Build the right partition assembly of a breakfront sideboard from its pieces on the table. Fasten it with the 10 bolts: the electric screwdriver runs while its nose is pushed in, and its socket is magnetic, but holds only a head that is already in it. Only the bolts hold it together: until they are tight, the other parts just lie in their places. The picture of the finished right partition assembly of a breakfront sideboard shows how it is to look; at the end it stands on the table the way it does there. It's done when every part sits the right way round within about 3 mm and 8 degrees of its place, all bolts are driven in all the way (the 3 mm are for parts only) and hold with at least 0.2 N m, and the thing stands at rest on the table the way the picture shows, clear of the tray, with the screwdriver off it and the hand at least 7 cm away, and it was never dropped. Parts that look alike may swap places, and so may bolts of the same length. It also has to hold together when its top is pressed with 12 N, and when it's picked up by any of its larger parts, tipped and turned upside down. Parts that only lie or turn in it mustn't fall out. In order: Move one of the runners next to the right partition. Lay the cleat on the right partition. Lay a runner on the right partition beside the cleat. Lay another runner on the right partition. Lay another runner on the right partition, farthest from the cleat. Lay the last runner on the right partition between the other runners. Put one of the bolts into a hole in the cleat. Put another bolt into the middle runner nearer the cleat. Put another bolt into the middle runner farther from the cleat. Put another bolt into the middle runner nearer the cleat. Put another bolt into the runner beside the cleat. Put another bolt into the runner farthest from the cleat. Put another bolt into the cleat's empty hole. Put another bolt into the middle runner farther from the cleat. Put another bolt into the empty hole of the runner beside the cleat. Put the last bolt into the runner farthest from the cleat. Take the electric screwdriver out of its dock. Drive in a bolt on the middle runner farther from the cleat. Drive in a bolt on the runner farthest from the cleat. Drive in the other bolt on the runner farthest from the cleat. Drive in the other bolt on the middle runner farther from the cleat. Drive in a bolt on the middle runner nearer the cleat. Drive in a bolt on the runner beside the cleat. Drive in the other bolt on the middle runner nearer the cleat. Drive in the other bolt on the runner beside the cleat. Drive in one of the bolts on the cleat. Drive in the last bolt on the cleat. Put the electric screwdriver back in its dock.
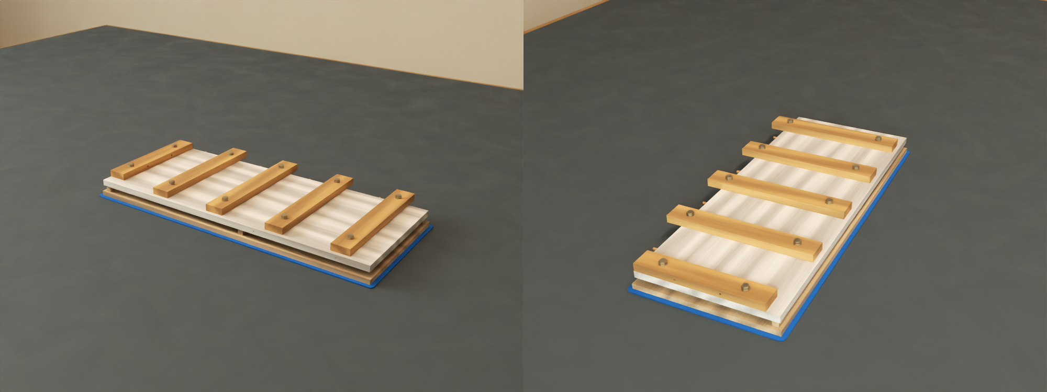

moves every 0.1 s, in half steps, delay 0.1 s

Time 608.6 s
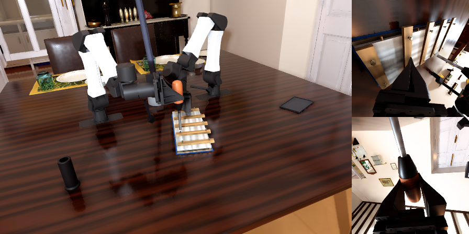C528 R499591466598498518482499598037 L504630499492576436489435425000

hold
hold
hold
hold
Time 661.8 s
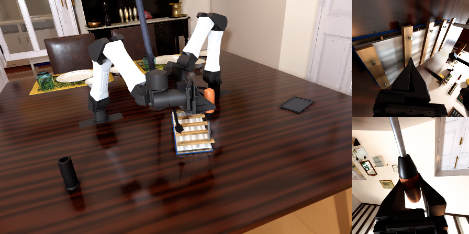C528 R526596451599501517483499599037 L504630499492576435489435425000

R476636524
hold
R474636520
hold
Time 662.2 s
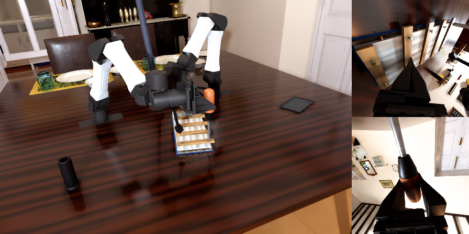C528 R525596451599500517483500599037 L504630499492576435489435425000

R477636523
hold
R477636523
hold
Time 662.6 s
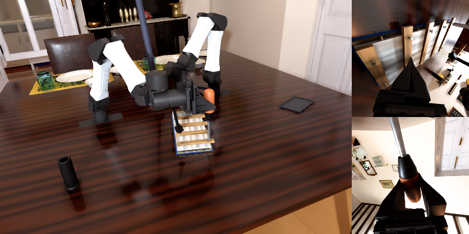C528 R526596452598501517483500598037 L504630499492576435489435425000

hold
hold
hold
hold
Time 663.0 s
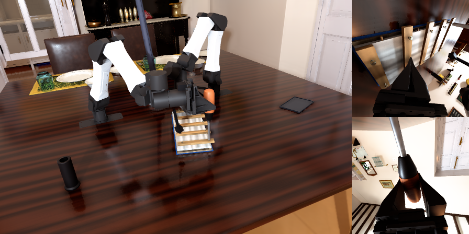C528 R526596451598501517483500599037 L504630499492576435489435425000

hold
hold
R476638521
hold
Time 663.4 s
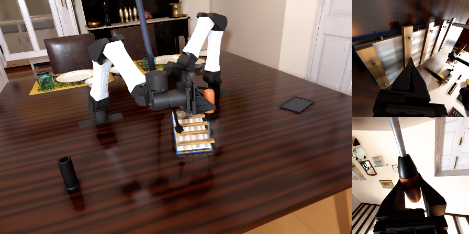C528 R525597451599501517483500599037 L504630499492576435489435425000

R476636524
hold
hold
hold
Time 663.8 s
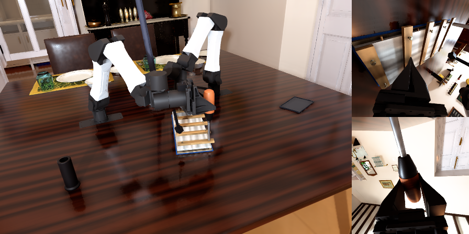C528 R526597451599500517483500599037 L504630499492576435489435425000

hold
hold
hold
hold
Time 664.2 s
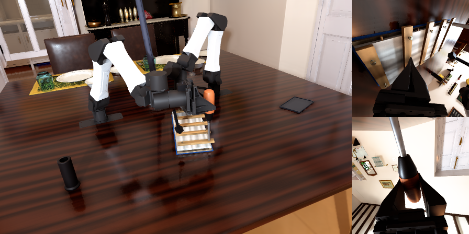C528 R526597451598500517483500598037 L504630499492576435489435425000

hold
hold
hold
hold
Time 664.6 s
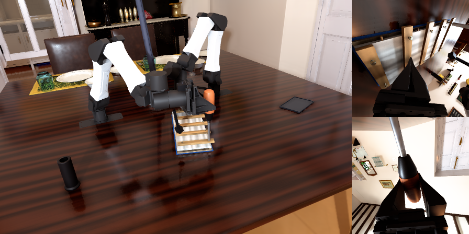C528 R526597451598500517483500598037 L504630499492576435489435425000

hold
hold
hold
hold
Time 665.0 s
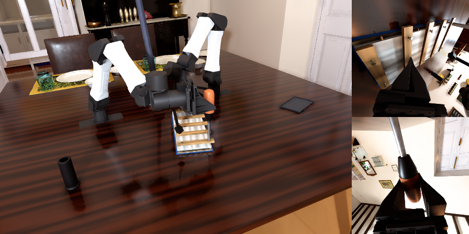C528 R525597452598500518482500598037 L504630499492576435489435425000

hold
hold
hold
hold
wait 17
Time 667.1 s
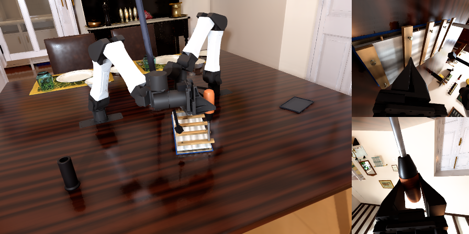C528 R525597452598500518482500598037 L504630499492576435489435425000

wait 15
R477630520
R480608517529500531500
R487584512524500524500
R491560510517498517500
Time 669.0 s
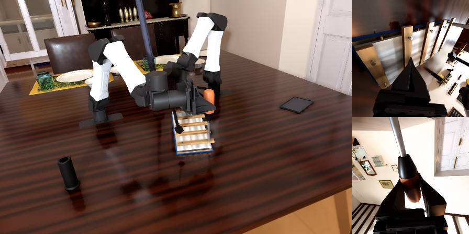C528 R525596451598500517483500598037 L504630499492576435489435425000

R495538506511498512500
R497512503504500504500
R500488503499500499500
R501466499493500493500
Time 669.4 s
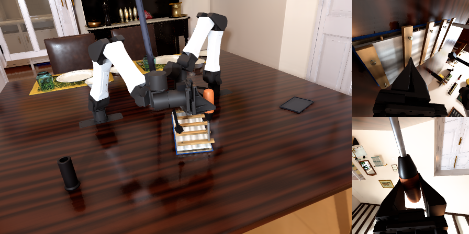C528 R525595452598499518482500598037 L504630499492576435489435425000

R501440499486500485500
R503406497480500477500
R503376500473500471500
R501356501471500466500
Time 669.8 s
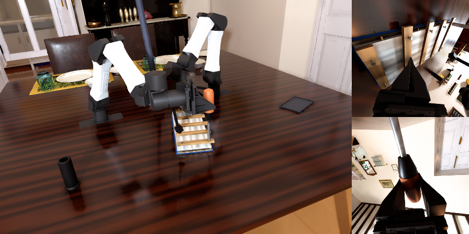C528 R525594451598498517483501598037 L504630499492576435489435425000

R499342499468502464500
R499330504
R496332504
R498368511478500473500
R499414526488498484500
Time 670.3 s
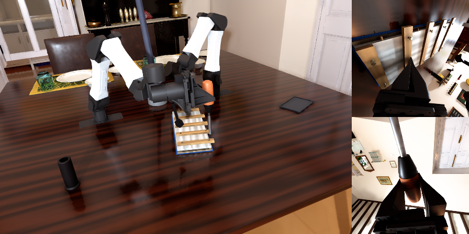C528 R525583452598493517483507598037 L504630499492576435489435425000

R501444544491492489500
R497458561490488491500
R493464568490486491500
R493464566490486491500
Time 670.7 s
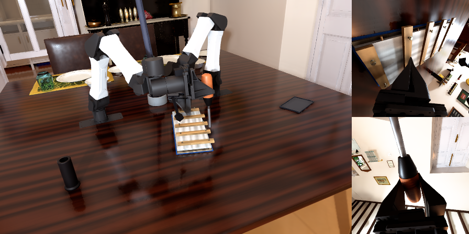C528 R525584460597496523477504597037 L504630499492576435489435425000

R495460554488490487500
R497460540486492482500
R500474521488496484500
R503480508488498487500
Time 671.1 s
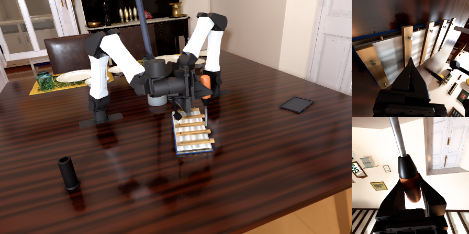C528 R524589469596498528472501596037 L504630499492576435489435425000

R506476502
hold
hold
hold
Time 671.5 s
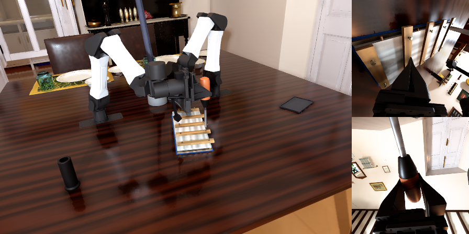C528 R524590469596498529471502596037 L504630499492576435489435425000

hold
hold
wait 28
R507468498
R508466494489502485500
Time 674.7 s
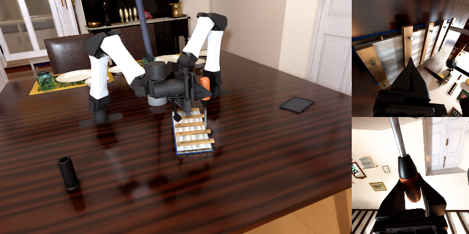C528 R524591469596498529471502596037 L504630499492576435489435425000

R509464490489504485500
R509464490489504485500
R509466492
R509466492489502485500
